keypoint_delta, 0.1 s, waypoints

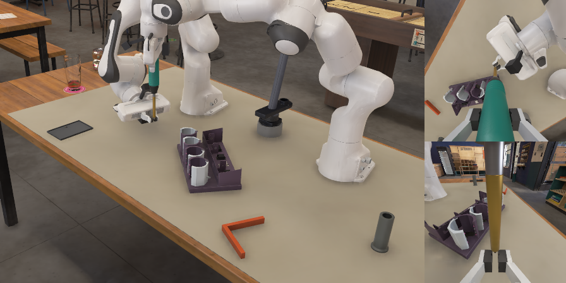R -187 769 1643, 57 22 -79, -81 -1 -59, 7. L -179 566 1635, -2 100 0, 7 1 100, 36. Camera 888, 2 46 89, 100 -4 0

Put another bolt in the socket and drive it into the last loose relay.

R500500500504500503497500498 L499498500499499490500499510
